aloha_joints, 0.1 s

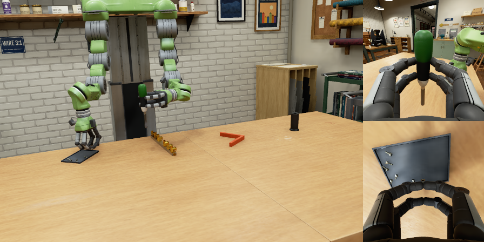R joints 19 11 26 61 45 -120 -112, 537 -339 794, 5 6 -100, -70 72 1, 0, tips 18 -7 129, 18 7 130, -18 6 130, -18 -6 130. L joints -10 -5 38 57 106 -61 16, 609 -96 994, 47 -88 1, -88 -47 -2, 22, tips 19 18 145, 18 -19 145, -18 -19 145, -18 19 145. Torso joints 728. Base. Camera 1921 -415 1242, -91 34 -25, 36 93 -5
[-0.173, -0.080, 0.671, 0.993, 1.853, -1.063, 0.276, 0.17, 0.019, 0.018, 0.145, 0.018, -0.019, 0.145, -0.018, -0.019, 0.145, -0.018, 0.019, 0.145, 0.335, 0.193, 0.457, 1.072, 0.786, -2.099, -1.953, 0.00, 0.018, -0.007, 0.129, 0.018, 0.007, 0.130, -0.018, 0.006, 0.130, -0.018, -0.006, 0.130, 0.728, 0.000, 0.000, 0.000]

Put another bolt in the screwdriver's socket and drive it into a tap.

[-0.173, -0.081, 0.671, 0.994, 1.853, -1.062, 0.276, 0.06, 0.019, -0.013, 0.128, 0.017, 0.024, 0.118, -0.019, 0.023, 0.118, -0.019, -0.026, 0.115, 0.348, 0.180, 0.485, 1.057, 0.855, -2.102, -1.822, 0.00, 0.018, -0.003, 0.127, 0.018, 0.000, 0.126, -0.018, -0.003, 0.125, -0.018, 0.003, 0.125, 0.728, 0.000, 0.000, 0.000]
